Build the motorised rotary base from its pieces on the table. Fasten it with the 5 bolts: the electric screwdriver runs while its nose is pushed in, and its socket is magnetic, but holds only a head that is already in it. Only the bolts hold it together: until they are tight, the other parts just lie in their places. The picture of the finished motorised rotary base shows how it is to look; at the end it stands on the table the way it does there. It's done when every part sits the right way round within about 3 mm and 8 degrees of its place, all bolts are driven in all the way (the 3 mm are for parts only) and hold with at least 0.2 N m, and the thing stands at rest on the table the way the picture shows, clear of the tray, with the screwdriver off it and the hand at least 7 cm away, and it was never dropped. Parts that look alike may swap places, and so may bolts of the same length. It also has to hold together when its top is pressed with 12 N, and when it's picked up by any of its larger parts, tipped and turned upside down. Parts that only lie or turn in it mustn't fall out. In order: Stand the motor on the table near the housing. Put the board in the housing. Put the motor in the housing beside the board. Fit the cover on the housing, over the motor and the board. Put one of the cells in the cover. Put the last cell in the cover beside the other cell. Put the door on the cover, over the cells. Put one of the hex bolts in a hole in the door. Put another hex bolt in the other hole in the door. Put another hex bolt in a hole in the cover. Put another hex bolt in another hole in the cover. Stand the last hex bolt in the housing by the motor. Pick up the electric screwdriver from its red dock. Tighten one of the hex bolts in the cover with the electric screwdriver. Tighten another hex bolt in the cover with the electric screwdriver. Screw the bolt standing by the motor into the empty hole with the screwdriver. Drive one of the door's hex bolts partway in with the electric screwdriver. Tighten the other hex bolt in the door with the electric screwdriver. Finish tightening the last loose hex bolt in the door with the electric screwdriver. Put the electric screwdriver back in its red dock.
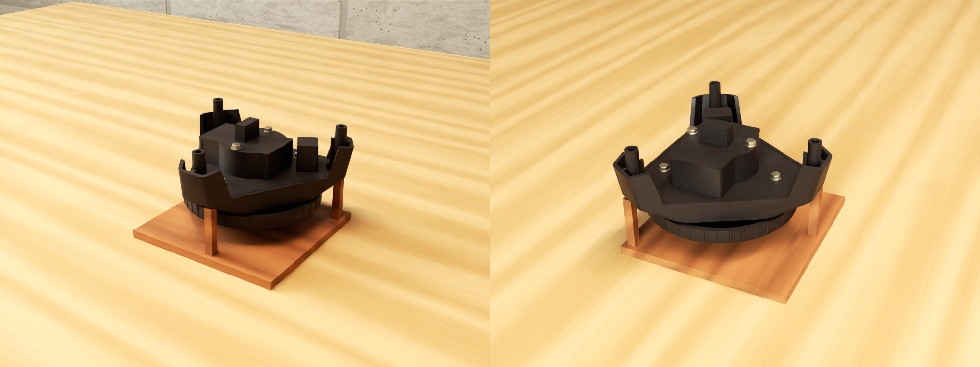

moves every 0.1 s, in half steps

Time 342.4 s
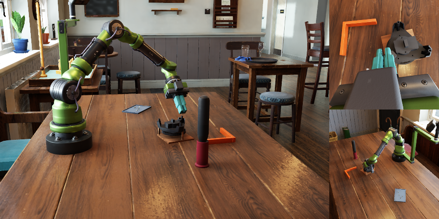C515 R520597609526569433407500464006e449514613

R500504503477498493500
R500504500486498495500
R500504500494500499500
R502504499
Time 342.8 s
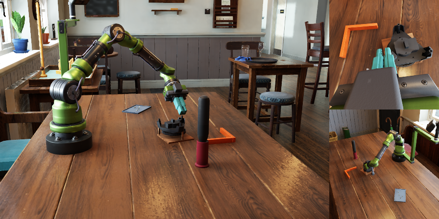C515 R520598609528562427407499464006e449518618

hold
R502502496
R502502496499500498500
R500502497493500498500
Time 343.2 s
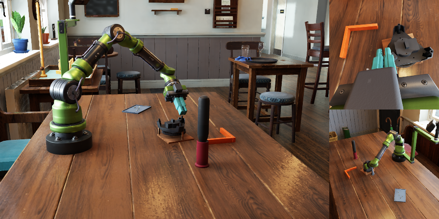C515 R520598609529561426407499463006e449518618

R500500497490500497500
R500500497489500496500
R500500500488500494500
R500500500488500494500
